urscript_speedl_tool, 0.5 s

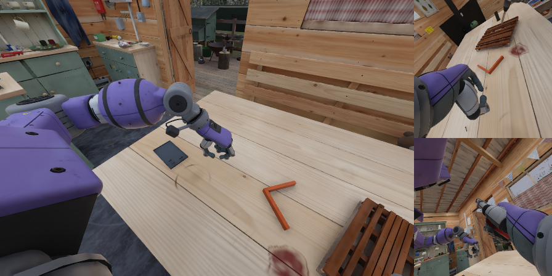R 207 261 -7, -78 11 62, 34 -76 56, 0, tips 67 94 79, 21 35 71, 5 35 71, -11 33 66. L 33 359 282, 0 100 0, -99 0 14, 4, tips 18 -33 106, 18 -61 108, 6 -44 74, -10 -40 66. Base. Head 36 44. Camera 501, 0 69 72, 100 0 0

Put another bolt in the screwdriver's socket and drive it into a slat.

speedl(in_tool([0.006, 0.076, -0.199, -0.45, 0.30, 0.65]), a=5) # right
rq_move(255) # right
set_thumb([0.000, 0.000, 0.000]) # right
set_index([0.000, 0.000, 0.000]) # right
set_middle([0.000, 0.000, 0.000]) # right
set_ring([0.000, 0.000, 0.000]) # right
speedl(in_tool([0.000, 0.000, 0.000, 0.00, 0.00, 0.00]), a=5) # left
rq_move(243) # left
set_thumb([0.000, 0.000, 0.000]) # left
set_index([0.000, 0.000, 0.000]) # left
set_middle([0.000, 0.000, 0.000]) # left
set_ring([0.000, 0.000, 0.000]) # left
set_base([0.000, 0.000, 0.000])
set_head([0.00, 0.00])
